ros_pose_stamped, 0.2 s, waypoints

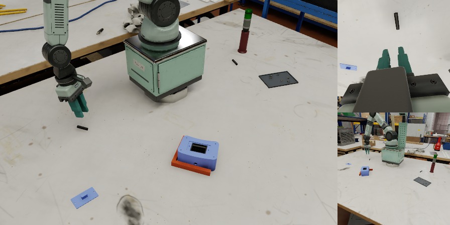R 31 -402 109, 16 10 -98, -53 85 0, 21. Camera 875 -688 816, -59 48 -65, 63 78 0
pose: {position: {x: 0.0308, y: -0.4018, z: 0.1089}, orientation: {x: -0.272, y: 0.958, z: 0.026, w: 0.092}}
gripper: {position: 0.0210}

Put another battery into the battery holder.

pose: {position: {x: -0.0352, y: -0.4238, z: 0.0665}, orientation: {x: -0.275, y: 0.958, z: 0.026, w: 0.082}}
